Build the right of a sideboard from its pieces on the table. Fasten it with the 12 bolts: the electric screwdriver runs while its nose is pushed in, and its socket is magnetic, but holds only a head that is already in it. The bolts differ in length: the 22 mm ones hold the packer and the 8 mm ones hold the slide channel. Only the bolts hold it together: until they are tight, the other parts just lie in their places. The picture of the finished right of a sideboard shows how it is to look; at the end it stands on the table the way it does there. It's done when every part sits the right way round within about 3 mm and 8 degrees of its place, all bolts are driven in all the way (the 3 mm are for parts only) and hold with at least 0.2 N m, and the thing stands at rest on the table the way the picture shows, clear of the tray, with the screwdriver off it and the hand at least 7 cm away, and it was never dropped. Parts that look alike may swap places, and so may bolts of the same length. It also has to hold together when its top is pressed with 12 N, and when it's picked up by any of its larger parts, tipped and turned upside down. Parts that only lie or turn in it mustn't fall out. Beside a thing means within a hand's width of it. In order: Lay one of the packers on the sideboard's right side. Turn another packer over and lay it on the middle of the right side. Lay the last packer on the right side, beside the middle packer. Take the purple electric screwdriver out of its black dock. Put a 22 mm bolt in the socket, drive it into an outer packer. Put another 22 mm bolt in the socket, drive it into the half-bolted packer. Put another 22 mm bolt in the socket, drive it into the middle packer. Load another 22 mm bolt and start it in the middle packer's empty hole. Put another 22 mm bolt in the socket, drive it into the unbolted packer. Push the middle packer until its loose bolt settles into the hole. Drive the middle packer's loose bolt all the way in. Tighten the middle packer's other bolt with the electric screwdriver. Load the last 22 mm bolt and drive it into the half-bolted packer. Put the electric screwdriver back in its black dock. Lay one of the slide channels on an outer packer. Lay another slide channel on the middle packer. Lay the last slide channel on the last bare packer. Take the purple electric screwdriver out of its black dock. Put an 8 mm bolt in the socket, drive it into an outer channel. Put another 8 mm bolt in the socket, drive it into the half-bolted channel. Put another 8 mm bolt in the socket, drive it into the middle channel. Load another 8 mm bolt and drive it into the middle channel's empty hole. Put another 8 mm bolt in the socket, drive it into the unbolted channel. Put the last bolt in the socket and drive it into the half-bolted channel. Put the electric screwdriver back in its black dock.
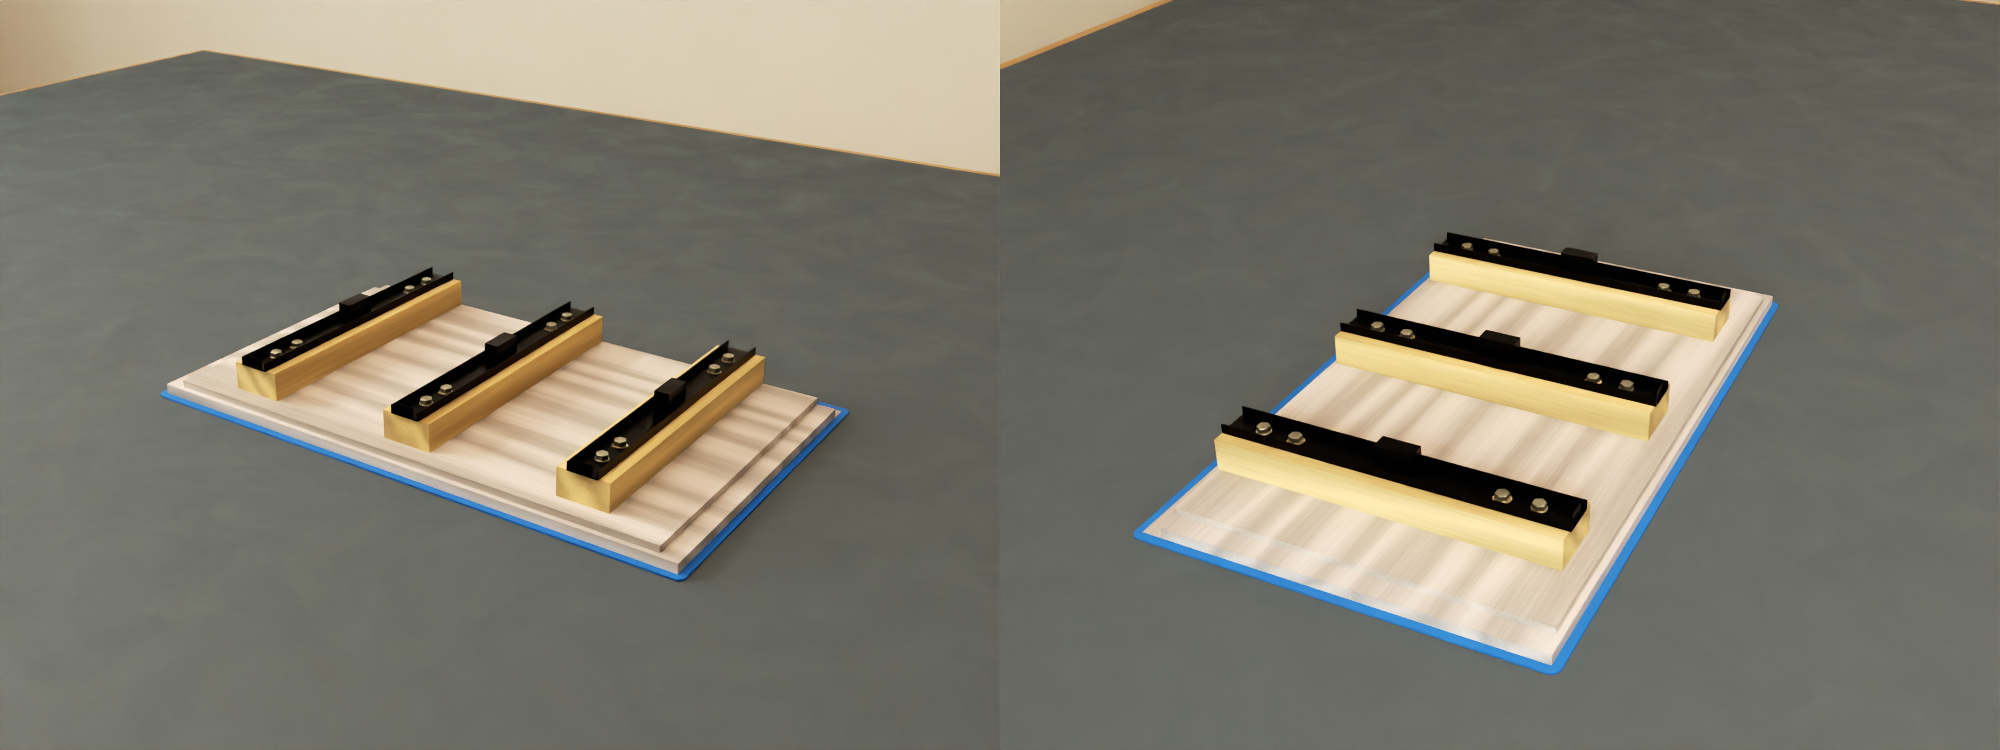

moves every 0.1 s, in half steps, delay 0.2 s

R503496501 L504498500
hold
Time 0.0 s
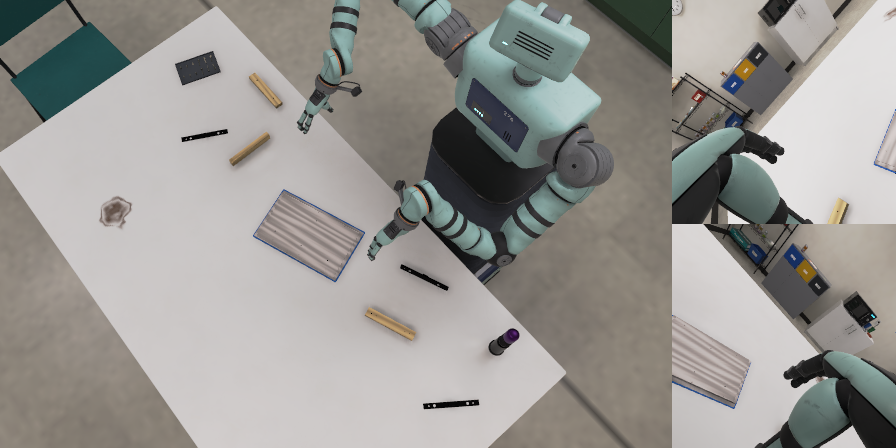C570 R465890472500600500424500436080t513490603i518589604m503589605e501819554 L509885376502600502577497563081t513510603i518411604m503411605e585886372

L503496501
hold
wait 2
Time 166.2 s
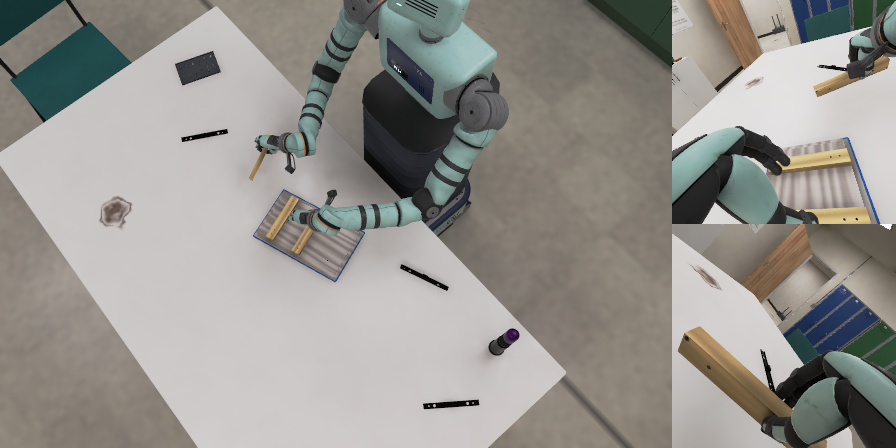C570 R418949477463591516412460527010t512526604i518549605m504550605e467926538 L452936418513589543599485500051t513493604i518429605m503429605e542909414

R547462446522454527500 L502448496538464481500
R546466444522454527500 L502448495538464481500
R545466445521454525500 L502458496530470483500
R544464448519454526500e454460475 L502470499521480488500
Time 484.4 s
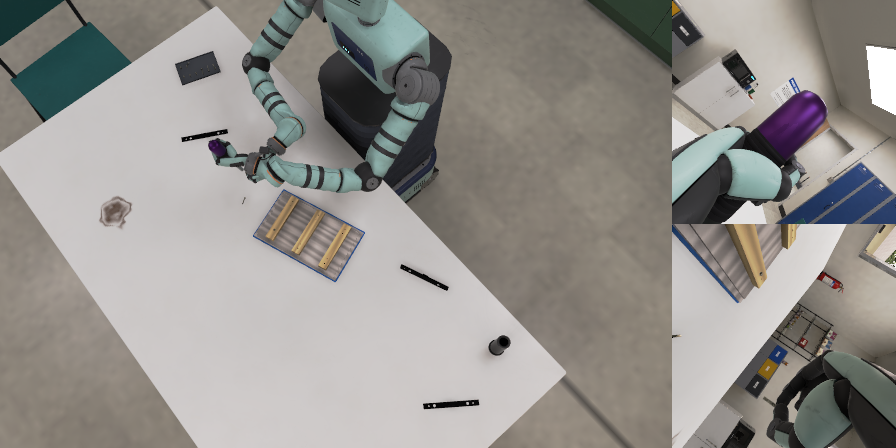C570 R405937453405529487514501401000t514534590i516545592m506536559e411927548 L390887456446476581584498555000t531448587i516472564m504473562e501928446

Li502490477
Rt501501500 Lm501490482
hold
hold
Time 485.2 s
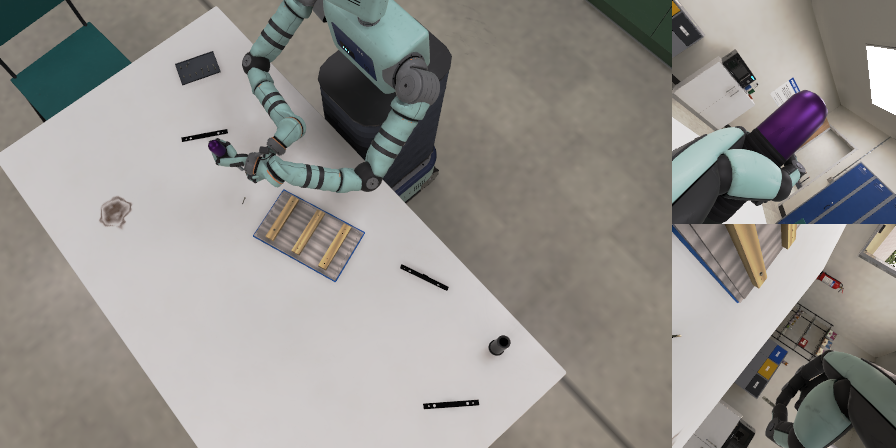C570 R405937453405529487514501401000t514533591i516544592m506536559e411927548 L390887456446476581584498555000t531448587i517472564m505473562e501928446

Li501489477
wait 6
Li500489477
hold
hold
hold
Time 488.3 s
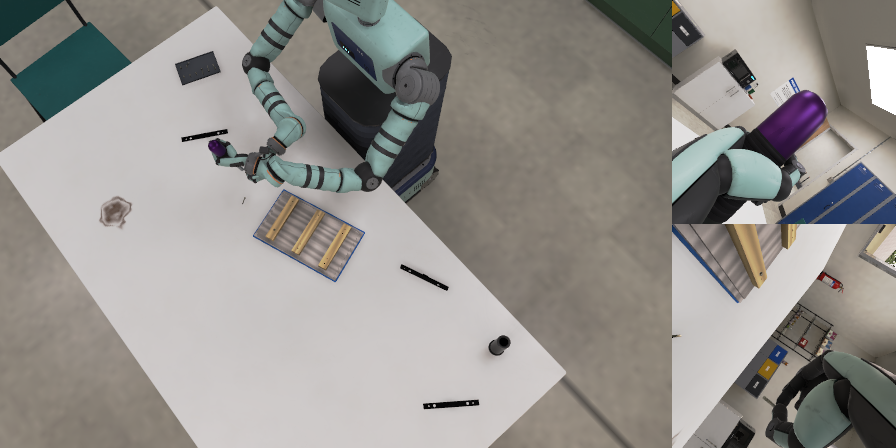C570 R405937453405529487514501401000t514533591i516544592m506536559e411927548 L390887456446476581584498555000t531448587i517472564m505473562e501928446

Li501489477
hold
hold
hold
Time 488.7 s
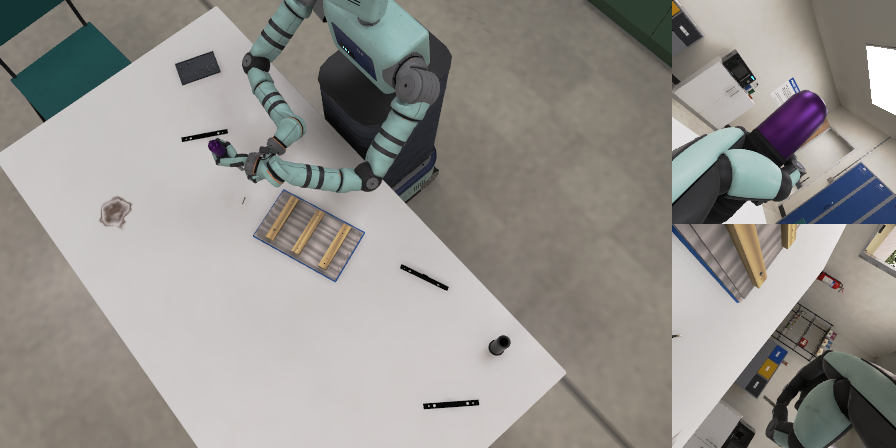C570 R405937453405529487514501401000t514533590i516544592m506536559e411927548 L390887456446476581584498555000t531448587i516472564m505473562e501928446

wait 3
Li500489477
hold
hold
Rt501502500
hold
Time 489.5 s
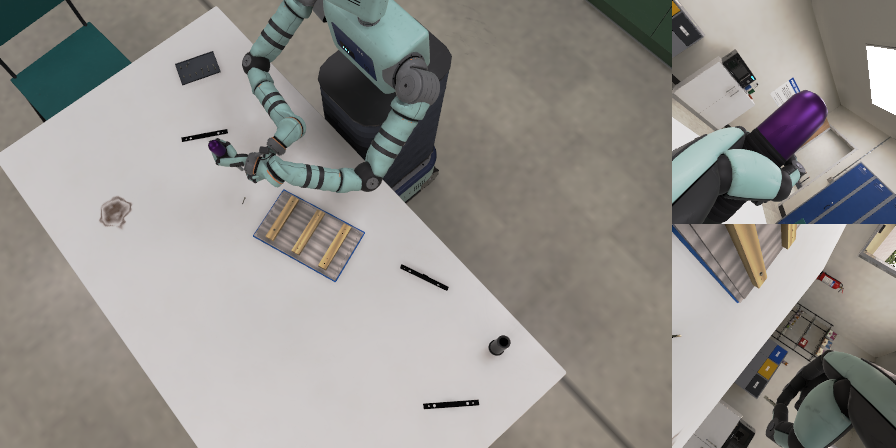C570 R405937453405529487514501401000t514534590i516544592m506536559e411927548 L390887456446476581584498555000t531448587i516472564m505473562e501928446

hold
hold
Ri500498499 Li501489477
hold
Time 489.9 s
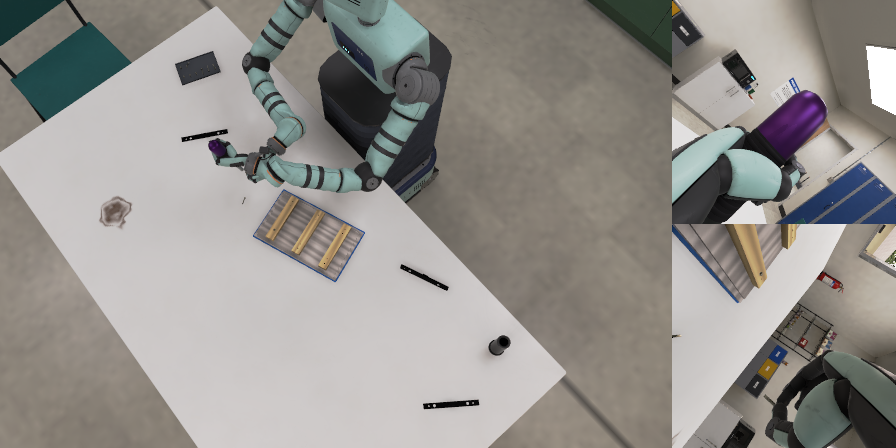C570 R405937453405529487514501401000t515534591i516544592m506536559e411927548 L390887456446476581584498555000t531448587i516472564m505473562e501928446

hold
hold
hold
Rt500502499
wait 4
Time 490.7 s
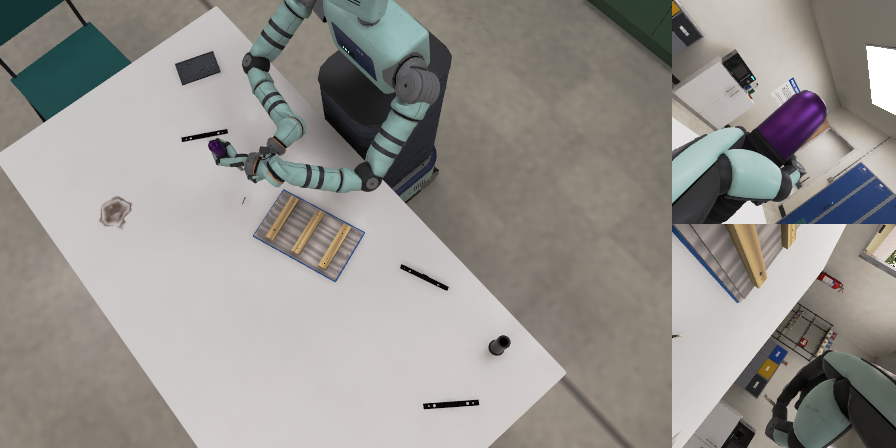C570 R405937453405529487514501401000t515534591i516544592m506536559e411927548 L390887456446476581584498555000t531448587i516472564m505473562e501928446

Li502490477
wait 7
Li501489477
hold
hold
hold
hold
hold
Rt499502499 Li500489477
hold
hold
hold
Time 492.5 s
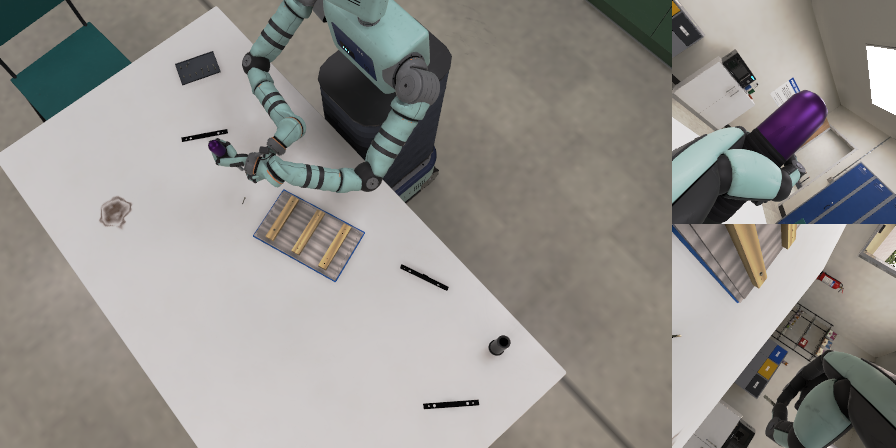C570 R405937453405529487514501401000t514534591i516544592m506536559e411927548 L390887456446476581584498555000t531448587i516472564m505473562e501928446

hold
hold
hold
Li501489477
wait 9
Li502489477
hold
hold
hold
hold
hold
hold
hold
Rt501502499 Li501489477
hold
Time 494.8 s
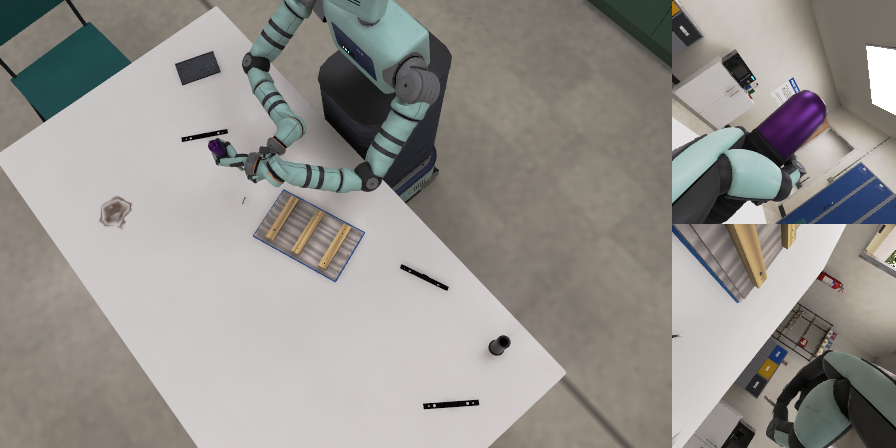C570 R405937453405529487514501401000t514534591i516545592m506536559e411927548 L390887456446476581584498555000t531448587i517472564m505473562e501928446

hold
Lm500490482
hold
hold
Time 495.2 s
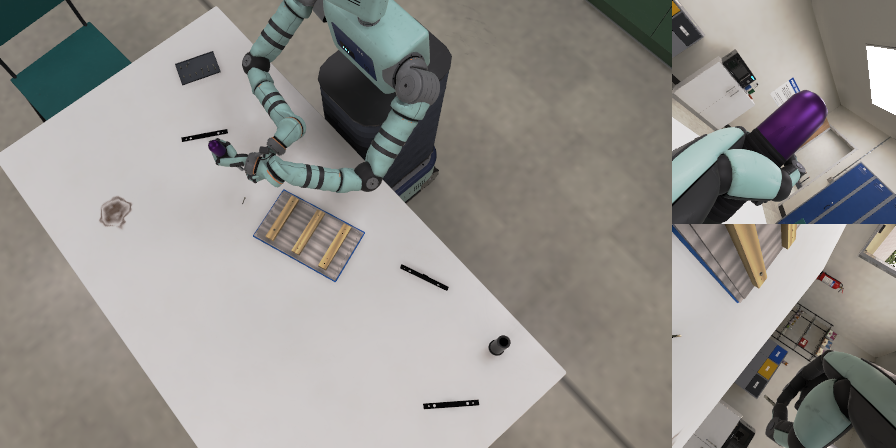C570 R405937453405529487514501401000t515534591i516544592m506536559e411927548 L390887456446476581584498555000t531448587i516472564m505473562e501928446

Rt500502499
hold
hold
hold
hold
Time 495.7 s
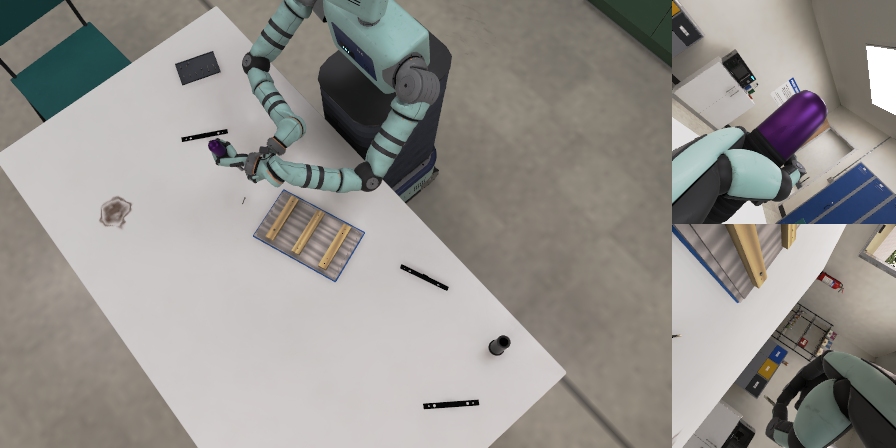C570 R405937453405529487514501401000t515534591i516544592m506536559e411927548 L390887456446476581584498555000t531448587i516472564m504473562e501928446

hold
Li500489477
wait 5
L500482500i501489477
L496462498m501491482
L495452498
L495450498
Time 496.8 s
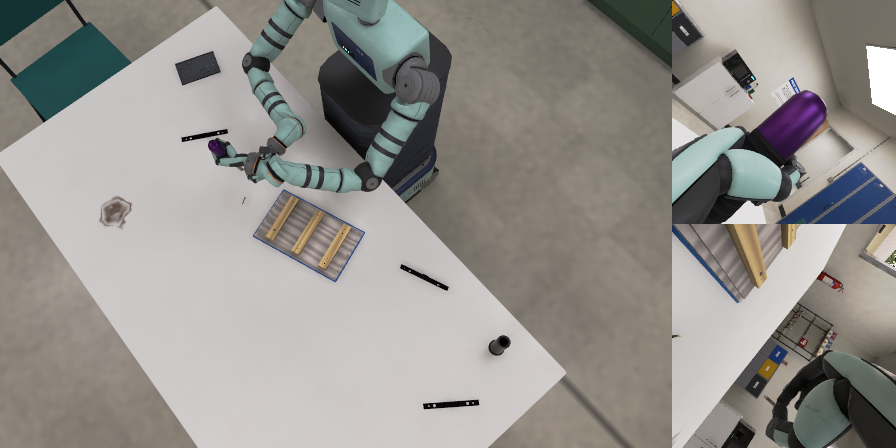C570 R405937453405529487514501401000t515534591i516544592m506536559e411927548 L390886456446476581584498555000t530448587i516472564m504473562e500927445

L497462499
hold
hold
Li502489477
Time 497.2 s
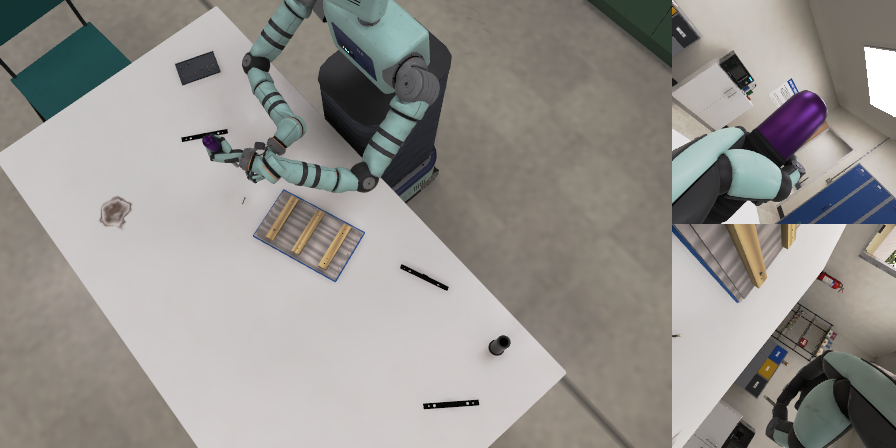C570 R405937453405529487514501401000t515534591i516544592m506536559e411927548 L388877455447476581584498555000t531448587i516472564m505473562e498921442

hold
hold
hold
hold
hold
hold
hold
hold
hold
Li501489477
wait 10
Li500489478
hold
hold
hold
hold
hold
Li501489477
hold
hold
hold
hold
hold
hold
hold
Li502489477
hold
hold
hold
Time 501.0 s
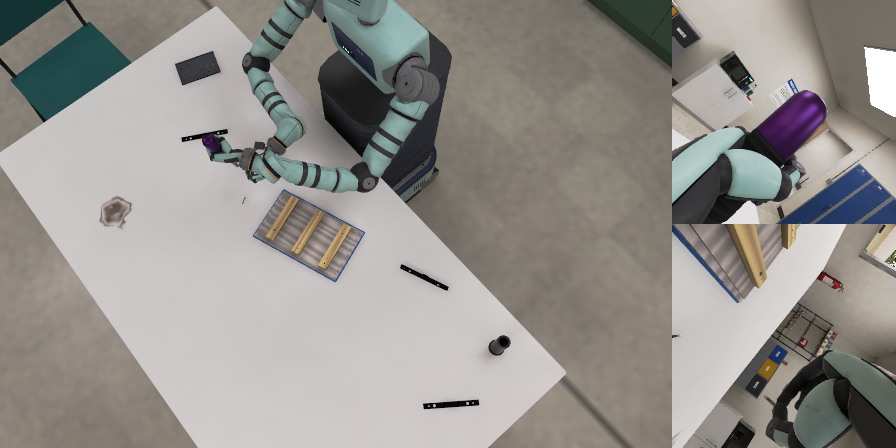C570 R405937453405529487514501401000t515534591i516544592m506536559e411927548 L388877455446476581584498555000t531448587i516472564m505473562e498921442

hold
hold
hold
hold
hold
Li501489478
hold
hold
hold
hold
hold
hold
hold
hold
hold
hold
Li500489477
hold
hold
hold
hold
hold
hold
Li501489477
hold
hold
hold
hold
hold
hold
Li502489477
hold
hold
hold
hold
hold
hold
hold
hold
Li501489478
hold
hold
hold
hold
hold
hold
hold
hold
hold
hold
Li500489477
hold
hold
hold
hold
hold
hold
Li501489477
hold
hold
hold
hold
hold
hold
Li502489478
hold
hold
hold
hold
hold
hold
hold
hold
Li501489477
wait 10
Li500489478
hold
hold
hold
hold
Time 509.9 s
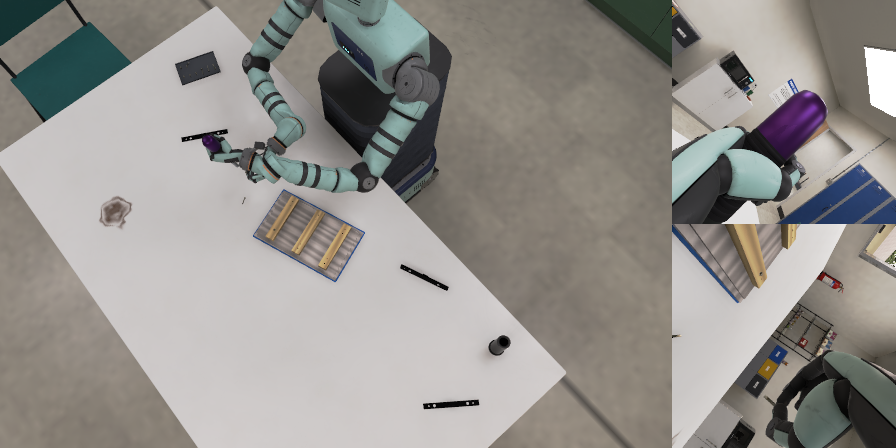C570 R405937453405529487514501401000t515534591i516544592m506536559e411927548 L388877455446476581584498555000t531448587i516472564m505473562e498921442

hold
Li501489477
hold
hold
hold
hold
hold
hold
hold
Li502489478
hold
hold
hold
hold
hold
hold
hold
hold
Li501489477
hold
hold
hold
hold
hold
hold
hold
hold
hold
hold
hold
Li500489478
hold
hold
hold
hold
hold
Li501489477
hold
hold
hold
hold
hold
hold
hold
Li502489478
hold
hold
hold
hold
hold
hold
hold
hold
Li501489477
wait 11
Li500489478
hold
hold
hold
hold
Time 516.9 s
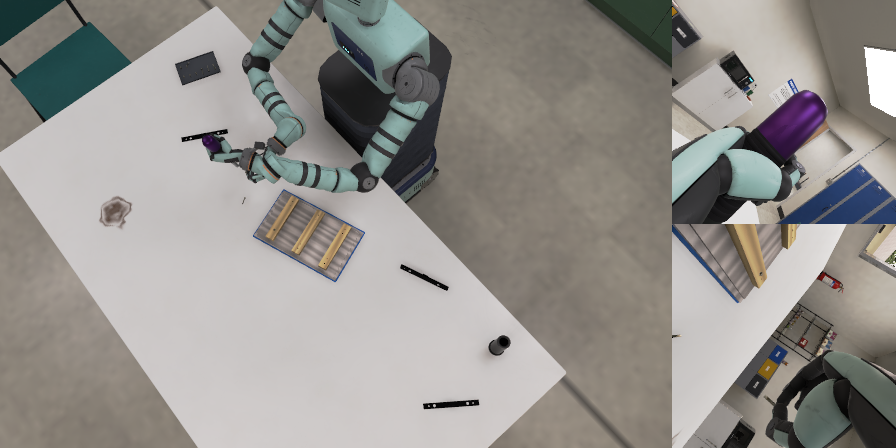C570 R405937453405529487514501401000t515534591i516544592m506536559e411927548 L388877455446476581584498555000t531448587i516472564m505473562e498921442

hold
Li501489477
hold
hold
hold
hold
hold
hold
hold
Li502489478
hold
hold
hold
hold
hold
hold
hold
hold
hold
Li501489477
hold
hold
hold
hold
hold
hold
hold
hold
hold
Li500489478
hold
hold
hold
hold
hold
Li501489477
hold
hold
hold
hold
hold
hold
hold
Li502489478
hold
hold
hold
hold
hold
hold
hold
hold
hold
Li501489478
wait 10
Li500489478
hold
hold
hold
hold
hold
hold
Li501489477
hold
hold
hold
hold
hold
Li502489478
hold
hold
hold
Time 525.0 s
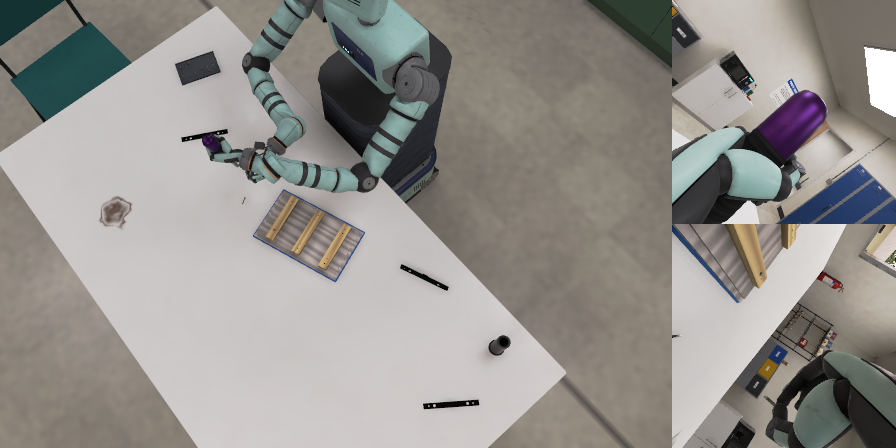C570 R405937453405529487514501401000t515534591i516544592m506536559e411927548 L388877455446476581584498555000t531448587i516472564m505473562e498921442

hold
hold
hold
hold
hold
Li501489478
hold
hold
hold
hold
hold
hold
hold
hold
hold
hold
hold
Li500489478
hold
hold
hold
hold
hold
hold
Li501489477
hold
hold
hold
hold
hold
Li502489478
hold
hold
hold
hold
hold
hold
hold
hold
Li501489478
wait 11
Li500489478
hold
hold
hold
hold
hold
Li501489477
hold
hold
hold
hold
hold
hold
Li502489478
hold
hold
hold
hold
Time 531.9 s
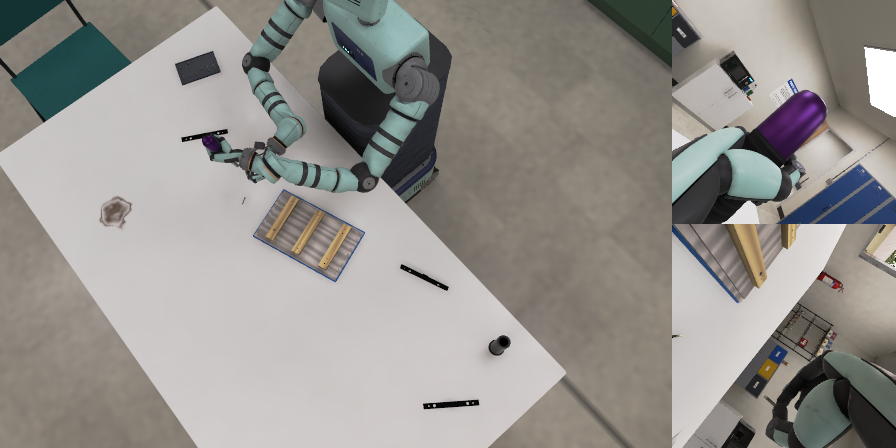C570 R405937453405529487514501401000t515534591i516544592m506536559e411927548 L388877455446476581584498555000t531448587i516472564m505473562e498921442

hold
hold
hold
hold
Li501489478
hold
hold
hold
hold
hold
hold
hold
hold
hold
hold
hold
Li500489478
hold
hold
hold
hold
hold
hold
Li501489477
hold
hold
hold
hold
hold
Li502489478
hold
hold
hold
hold
hold
hold
hold
hold
Li501489478
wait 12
Li500489478
hold
hold
hold
hold
hold
hold
Li501489477
hold
hold
hold
hold
hold
Li502489478
L503496505497502499500
L509504511496508500500
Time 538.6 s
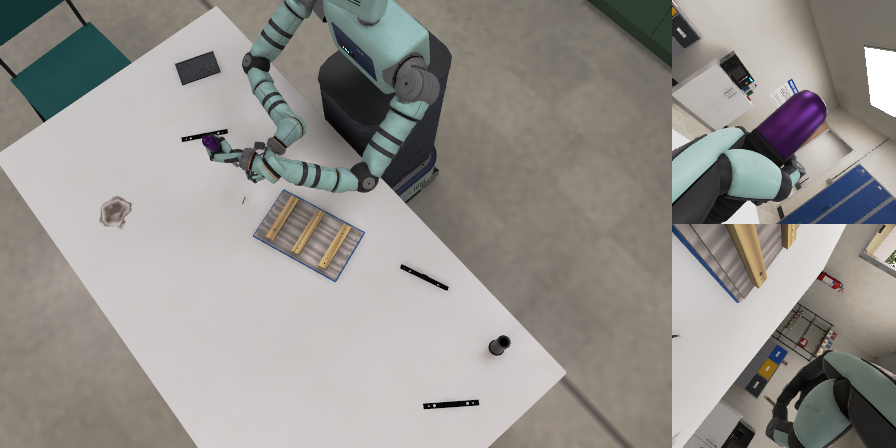C570 R405937453405529487514501401000t515534591i516544592m506536559e411927548 L388877455446476581584498555000t531448587i516472564m505473562e498921442

L515514519495518503500
L522524527493528504500
L525528532491534505500
L526530534492536507500
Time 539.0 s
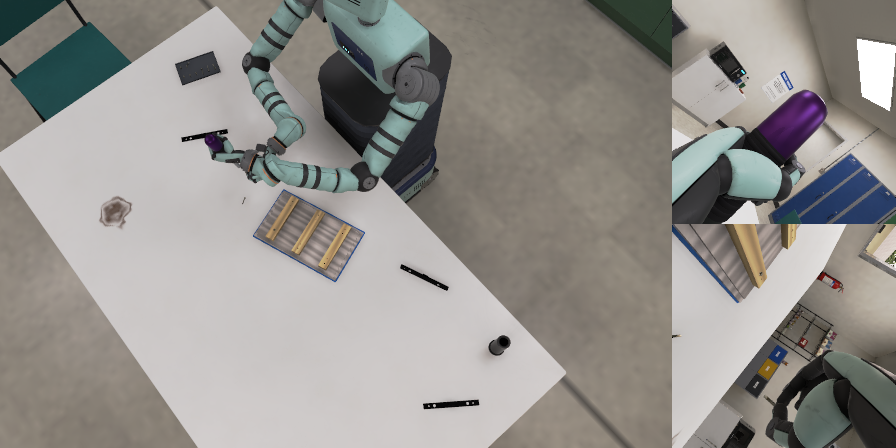C570 R405937453405529487514501401000t515534591i516544592m506536559e411927548 L391881459458478588590501544000t531448587i516472563m505473562e498924445

L526530534492536507500
L519528526491528505500i501489478
L513524515493518504500
L509516508
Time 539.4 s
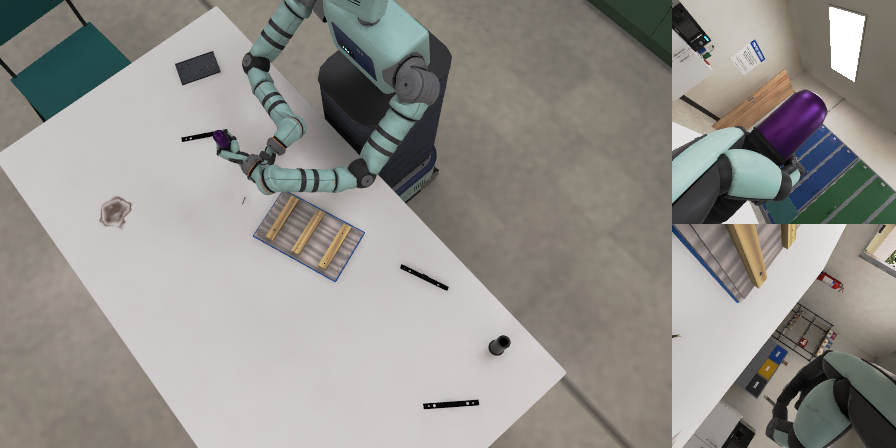C570 R405937453405529487514501401000t515534591i516544592m506536559e411927548 L397889465481481596598507521000t531448587i516472563m505473562e496927449

L507508505
L505502504497502499500
hold
hold
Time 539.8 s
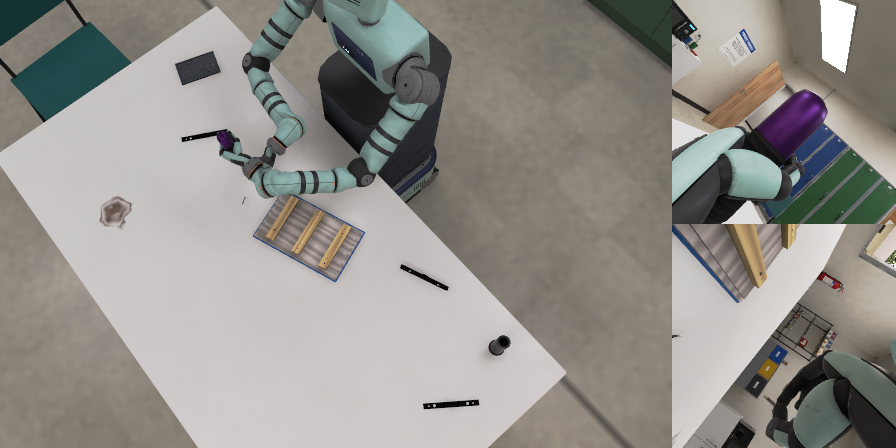C570 R405937453405529487514501401000t515534591i516544592m506536559e411927548 L398892466485482597598508517000t531448587i516472563m505473562e496928449

hold
hold
hold
Li500489478
hold
hold
hold
hold
hold
Li501489478
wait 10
Li502489478
hold
hold
hold
hold
